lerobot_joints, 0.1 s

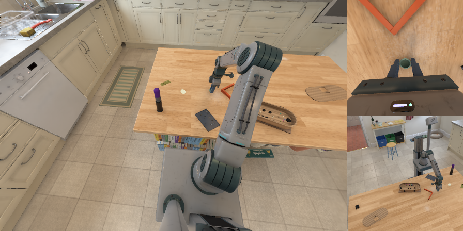R joints 17 49 15 82 -15 51 -84, 650 -80 22, -2 0 -100, -100 6 2, 32. Torso joints 430. Base. Head 5 58. Camera -8 156 667, 53 5 -85, 9 -100 0
{"j1.pos": 17.1, "j2.pos": 49.3, "j3.pos": 14.9, "j4.pos": 82.3, "j5.pos": -14.6, "j6.pos": 51.4, "j7.pos": -84.0, "grip.pos": 29, "t1.pos": 430.4, "forward.pos": 0.0, "left.pos": 0.0, "turn_left.pos": 0.0, "pan.pos": 5.0, "tilt.pos": 58.1}

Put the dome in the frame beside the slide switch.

{"j1.pos": 17.1, "j2.pos": 49.0, "j3.pos": 15.0, "j4.pos": 82.3, "j5.pos": -14.6, "j6.pos": 51.7, "j7.pos": -84.0, "grip.pos": 26, "t1.pos": 430.4, "forward.pos": 0.1, "left.pos": 0.0, "turn_left.pos": 0.0, "pan.pos": 4.9, "tilt.pos": 58.0}
